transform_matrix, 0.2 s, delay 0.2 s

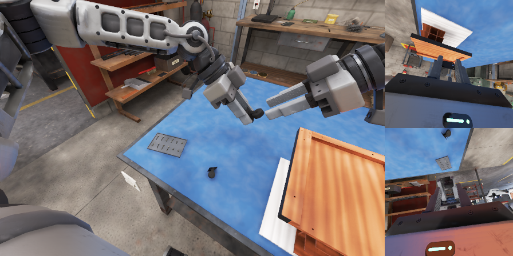R 426 -33 1078, 0 71 -71, -100 0 0, 37. L 435 13 1036, 0 -71 -71, 100 0 0, 29. Base. Head 22 45. Camera 116 30 1279, 66 26 -71, 37 -93 0
right matrix: -0.002 -1.000 0.000 0.426 -0.709 0.001 0.706 -0.033 -0.706 0.002 -0.709 1.078; gripper: 0.037
left matrix: -0.001 1.000 -0.003 0.435 0.706 -0.001 -0.708 0.013 -0.708 -0.003 -0.706 1.036; gripper: 0.029
base: 0.000 0.000 0.000
head: 0.381 0.784

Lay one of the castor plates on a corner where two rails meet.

right matrix: -0.002 -1.000 0.000 0.425 -0.708 0.002 0.706 -0.017 -0.706 0.001 -0.708 1.063
left matrix: -0.001 1.000 -0.003 0.435 0.706 -0.001 -0.709 0.013 -0.709 -0.003 -0.706 1.036; gripper: 0.000
